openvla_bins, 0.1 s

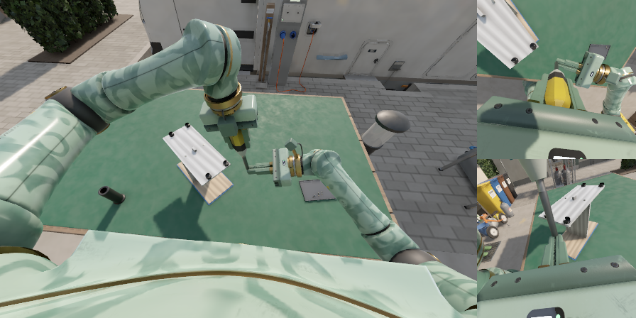R 41 35 519, -94 11 33, 9 -84 54, 2. L 2 -40 408, 21 54 81, 97 -5 -22, 33. Base. Head 5 57. Camera 677, 0 -55 -84

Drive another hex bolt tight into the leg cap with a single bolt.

128 128 128 128 128 128 0 128 128 128 128 128 128 0 128 128 128 128 128
